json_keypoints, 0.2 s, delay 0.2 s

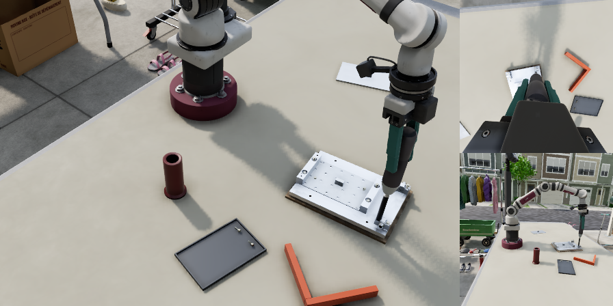R 541 -96 197, 13 -3 -99, -17 -98 0, 33. Camera 716 -785 821, -45 57 -69, 77 63 1
{"arm": {"points": [525.1, -92.6, 315.7, 545.8, -69.4, 196.8, 536.6, -121.9, 196.9]}}

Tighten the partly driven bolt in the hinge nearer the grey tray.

{"arm": {"points": [524.6, -92.7, 310.6, 542.8, -85.8, 191.7, 539.3, -105.5, 191.7]}}
